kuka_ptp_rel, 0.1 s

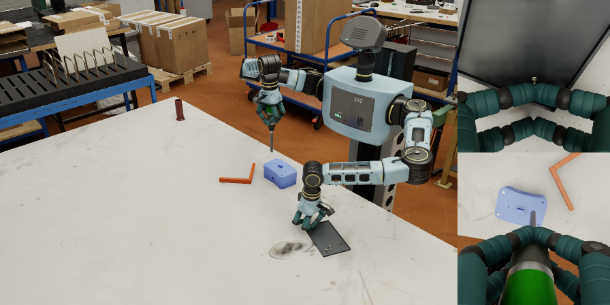R joints 109 40 -77 103 -69 110 -32, 415 -142 262, -2 1 -100, 17 -99 -1, 0, tips 20 -5 125, 19 5 126, -19 11 129, -19 -15 130. L joints 81 36 -90 86 -96 83 52, 525 156 -3, 0 -3 -100, 100 4 0, 0, tips 19 5 108, 19 -5 108, -19 -5 108, -19 6 108. Torso joints 562. Base. Camera 1352 833 929, -52 -69 -51, -78 63 -6

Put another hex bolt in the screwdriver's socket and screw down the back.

L: SET_thumb({thumb_x 0.0, thumb_y 1.7, thumb_z 1.7})
L: SET_index({index_x 0.0, index_y -3.5, index_z 3.0})
L: SET_middle({middle_x 0.0, middle_y -3.9, middle_z 3.5})
L: SET_ring({ring_x 0.0, ring_y 3.4, ring_z 3.0})
